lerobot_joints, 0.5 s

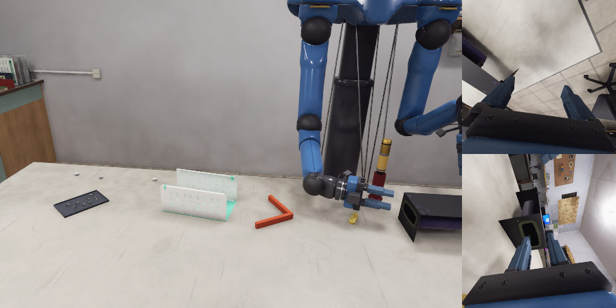R joints 0 12 66 94 -73 -13, 560 -3 82, 30 95 -1, 0 1 100, 34. L joints 15 -10 137 0 -104 25, 408 299 128, 38 9 -92, -61 77 -17, 94. Torso joints 629. Base. Camera 1505 -380 609, -91 -10 -39, -12 99 1
{"right_j1.pos": 0.1, "right_j2.pos": 11.9, "right_j3.pos": 66.3, "right_j4.pos": 93.7, "right_j5.pos": -73.4, "right_j6.pos": -12.5, "right_grip.pos": 37, "left_j1.pos": 14.8, "left_j2.pos": -9.7, "left_j3.pos": 137.3, "left_j4.pos": 0.1, "left_j5.pos": -104.2, "left_j6.pos": 25.4, "left_grip.pos": 100, "t1.pos": 628.8, "forward.pos": 0.0, "left.pos": 0.0, "turn_left.pos": 0.0}

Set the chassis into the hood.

{"right_j1.pos": -3.1, "right_j2.pos": 13.7, "right_j3.pos": 64.0, "right_j4.pos": 94.4, "right_j5.pos": -70.8, "right_j6.pos": -13.2, "right_grip.pos": 37, "left_j1.pos": 14.8, "left_j2.pos": -9.6, "left_j3.pos": 137.2, "left_j4.pos": 0.1, "left_j5.pos": -104.2, "left_j6.pos": 25.4, "left_grip.pos": 100, "t1.pos": 628.8, "forward.pos": 0.0, "left.pos": 0.1, "turn_left.pos": 0.0}
